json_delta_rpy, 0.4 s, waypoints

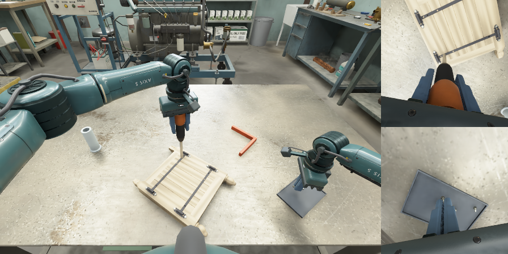R 433 -372 36, 0 0 -100, 96 -28 0, 2. L 561 35 190, -2 -1 -100, -33 94 0, 37. Base. Head 0 41. Camera 113 0 584, 75 0 -66, 0 -100 0

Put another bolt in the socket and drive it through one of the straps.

{"right": {"position": {"x": 10.0, "y": 50.0, "z": 40.0}, "rotation": {"roll": 8.8, "pitch": -1.7, "yaw": 1.0}, "grip": 0.00}, "left": {"position": {"x": 0.0, "y": 0.0, "z": -8.0}, "rotation": {"roll": -0.1, "pitch": -0.1, "yaw": 0.0}, "grip": 0.25}, "base": {"forward": 0.2, "left": -0.6, "turn_left": 0.0}}
